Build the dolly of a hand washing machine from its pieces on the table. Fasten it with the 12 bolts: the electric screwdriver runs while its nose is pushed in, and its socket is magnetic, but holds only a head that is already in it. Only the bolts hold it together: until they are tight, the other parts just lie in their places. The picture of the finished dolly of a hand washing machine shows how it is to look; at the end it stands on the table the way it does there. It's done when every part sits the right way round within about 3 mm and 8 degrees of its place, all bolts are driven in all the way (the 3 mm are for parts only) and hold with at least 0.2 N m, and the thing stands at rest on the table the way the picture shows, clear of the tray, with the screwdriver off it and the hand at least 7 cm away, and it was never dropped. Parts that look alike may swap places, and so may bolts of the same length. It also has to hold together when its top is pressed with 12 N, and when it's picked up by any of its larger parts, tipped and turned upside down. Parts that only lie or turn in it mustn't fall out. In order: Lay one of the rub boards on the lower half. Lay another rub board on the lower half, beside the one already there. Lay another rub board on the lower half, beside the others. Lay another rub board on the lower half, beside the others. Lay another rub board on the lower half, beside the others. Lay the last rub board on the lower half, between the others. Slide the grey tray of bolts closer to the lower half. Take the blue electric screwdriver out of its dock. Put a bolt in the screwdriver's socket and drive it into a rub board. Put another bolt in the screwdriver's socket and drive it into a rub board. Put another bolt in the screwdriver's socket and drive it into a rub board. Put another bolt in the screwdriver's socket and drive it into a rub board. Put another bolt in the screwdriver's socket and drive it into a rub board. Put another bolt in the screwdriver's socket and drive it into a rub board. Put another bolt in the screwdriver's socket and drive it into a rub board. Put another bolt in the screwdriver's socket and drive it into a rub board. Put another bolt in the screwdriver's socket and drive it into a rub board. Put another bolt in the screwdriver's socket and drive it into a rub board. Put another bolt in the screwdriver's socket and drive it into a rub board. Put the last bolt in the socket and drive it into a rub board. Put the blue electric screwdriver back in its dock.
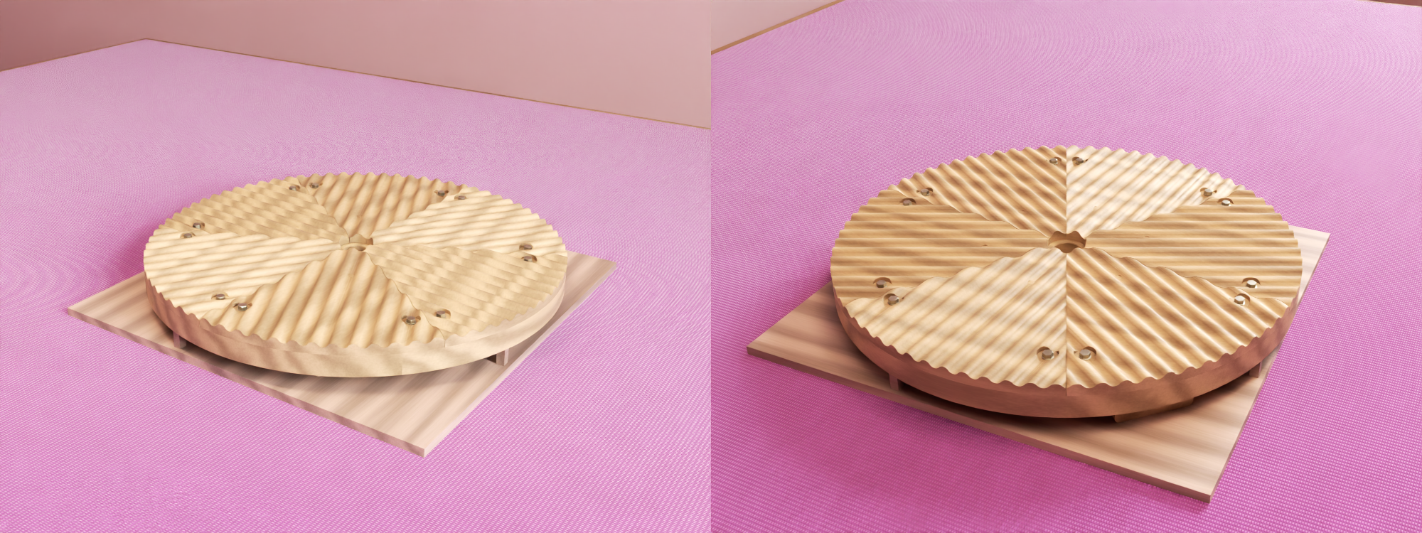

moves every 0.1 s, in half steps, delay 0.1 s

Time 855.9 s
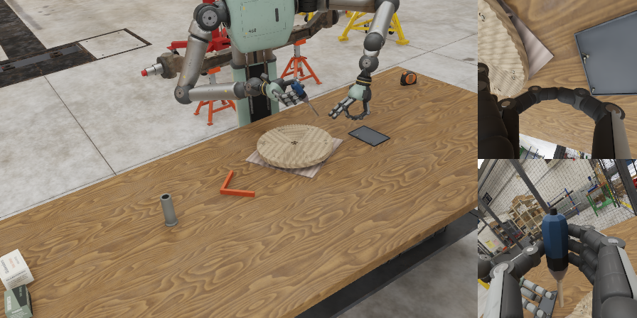C532 R535688658570484430444549433025t500477645i523520647m500519646r477519646e415713736 L591734674468591474594533501000t500508629i523408638m500495631r477408637e642643758

L461492503460560506500m500503499
L462492501455556506500
L461490499453556505500
L459490500452554504500
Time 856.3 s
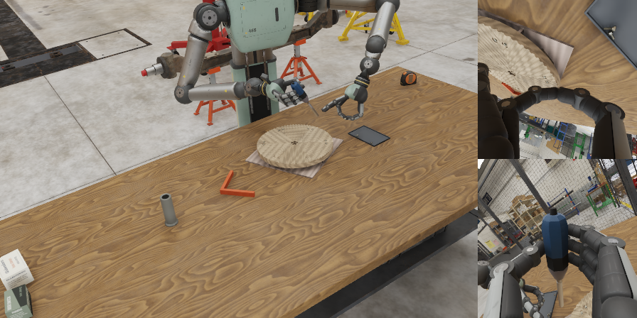C532 R535688658570484430444549433025t500477645i523520647m500519646r477519646e415713736 L582732674450580466582530451000t500508628i523408638m500495631r477408637e644645763

Rr500480491 L448490497449550503500
L435490494451544502500e495514491
L426488490466530500500
R498496501r500480492 L428488485484514500500
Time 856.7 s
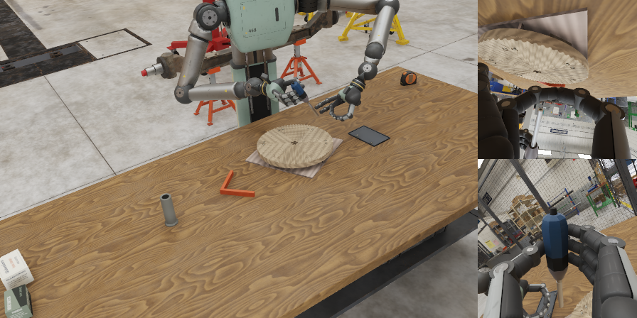C532 R535688658570485430444549433025t500477645i523520647m500519646r477519646e415713736 L571730673435565461556506417000t500508628i523408638m500495631r477408637e644648764

L442490486
L464492492498500501500
L480494497
L494498501
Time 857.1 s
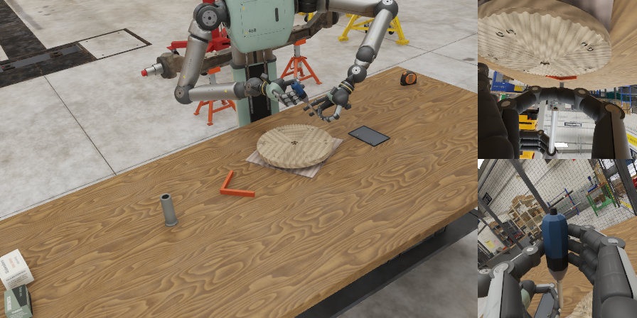C532 R535688658570485430444549433025t500477645i523520647m500519646r477519646e415713736 L558728669432563461550500413000t500508628i523408638m500495631r477408637e642650758

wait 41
Rr500481492
hold
hold
hold
hold
hold
hold
hold
hold
hold
hold
hold
hold
hold
hold
hold
hold
hold
hold
hold
hold
hold
Rt500532485
hold
hold
hold
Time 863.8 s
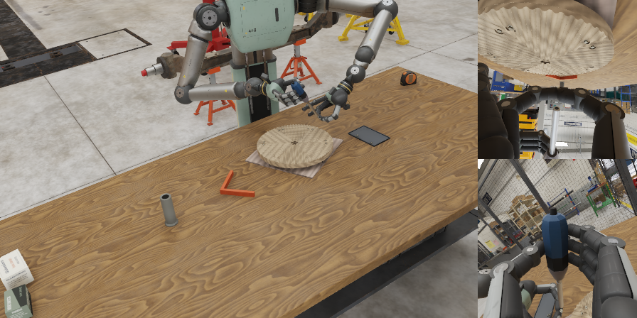C532 R535688658570484430444549433025t500477645i523520647m500519646r477519646e415713736 L558728669432562461550500414000t500508628i523408638m500495631r477408637e642650758

hold
hold
hold
hold
hold
hold
hold
hold
hold
hold
hold
Rr500481493
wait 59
L498496501
L495488498
L488480495i500501500
L488482495r500501501
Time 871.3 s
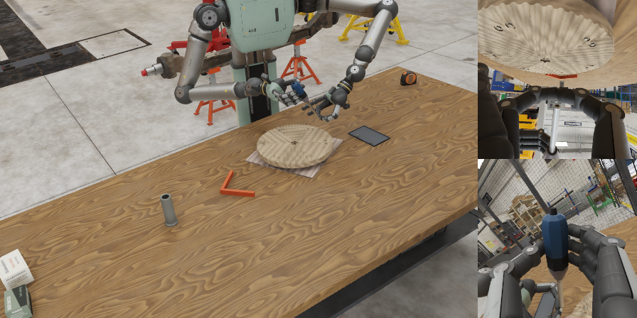C532 R535688658570484430444549433025t500477645i523520647m500519646r477519646e415713736 L557726669432562461550500414000t500508628i523408638m500495631r477408637e642650758

L491486496i500502501r500502501
L493488499
L494488501i500502501r500502501
L495488498i500502501r500501501
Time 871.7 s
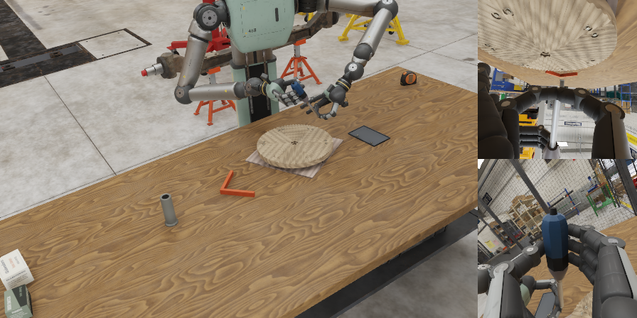C532 R535688658570484430444549433025t500477645i523520647m500519646r477519646e415713736 L556724668432562461550500414000t500508628i523410638m500495631r477410639e641649757

L494488497r500501501
L492488498i500501501
L492486498r500501501
L492482498r500501501
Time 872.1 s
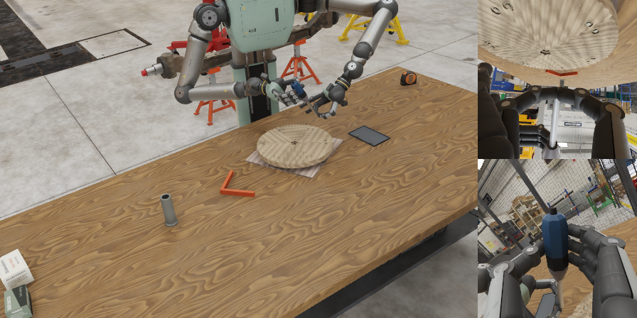C532 R535687658570484430444549433025t500477645i523520647m500519646r477519646e415713736 L555722667433563461550500414000t500508629i523412639m500495631r477411639e641648756

R500504504500500500500 L491482496
hold
hold
L495488498
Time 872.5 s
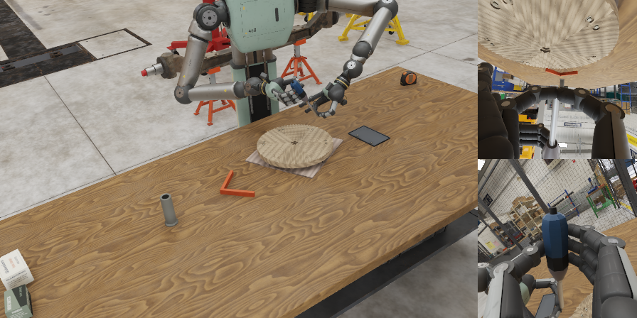C532 R535687658569483430444549433025t500477645i523520647m500519646r477519646e415713736 L554721667433563461550501414000t500508629i523412640m500494631r477412640e641648756

hold
L498494501i500501500e499494494
L499500503
L498498501
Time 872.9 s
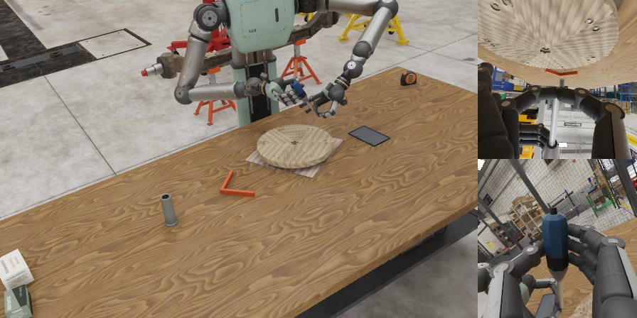C532 R535687658569484430444549433025t500477645i523520647m500519646r477519646e415713736 L555722667433563461550500414000t500508629i523413640m500494631r477412640e641648756

R502502504
hold
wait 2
L499498503
L503506505
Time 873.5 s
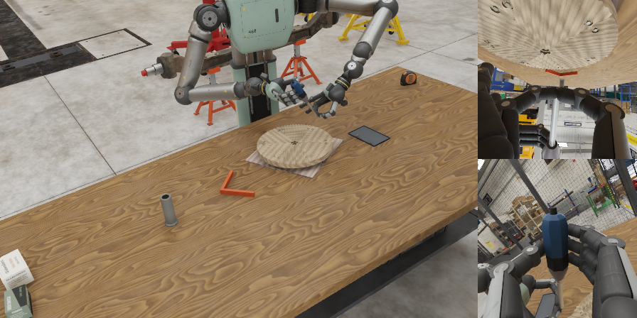C532 R535687658569484430444549433025t500477645i523520647m500519646r477519646e415713736 L555722667433563461550500414000t500508629i523413640m500494631r477412640e641648756

L508512507
L511518508
L512526509
L513530511t500495496i500502501m500505498r500501501
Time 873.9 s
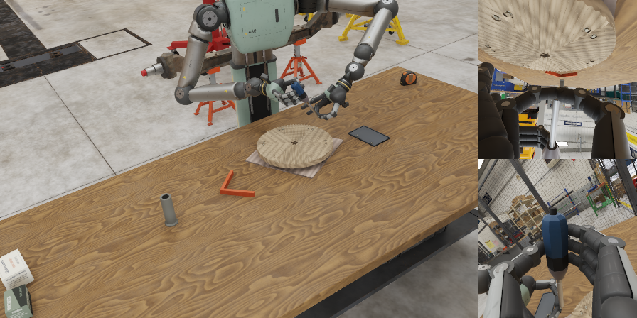C532 R535688658570484430444549433025t500477645i523520647m500519646r477519646e415714736 L557725668432562461550500414000t500508629i523413640m500494631r477412640e641649757

L512522509t500494496i500503502m500506498r500503501
L505508504i500504503r500503502
Li500504503r500503501
Li500506503m500506497r500504502
